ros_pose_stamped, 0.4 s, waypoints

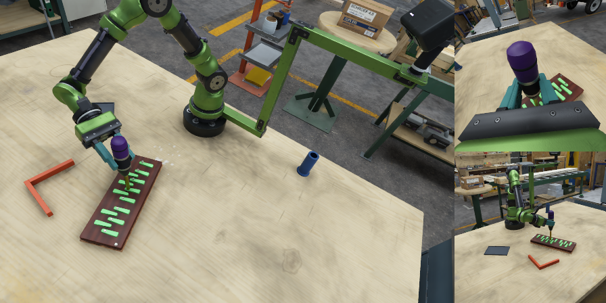R 406 15 921, 14 91 -39, 99 -16 0, 37. Camera 654 378 1460, -62 -24 -74, -53 83 18
pose: {position: {x: 0.4058, y: 0.0147, z: 0.9211}, orientation: {x: -0.634, y: -0.543, z: -0.419, w: 0.358}}
gripper: {position: 0.0371}

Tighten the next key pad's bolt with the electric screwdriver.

pose: {position: {x: 0.4053, y: 0.0156, z: 0.9161}, orientation: {x: -0.634, y: -0.544, z: -0.419, w: 0.356}}
gripper: {position: 0.0001}
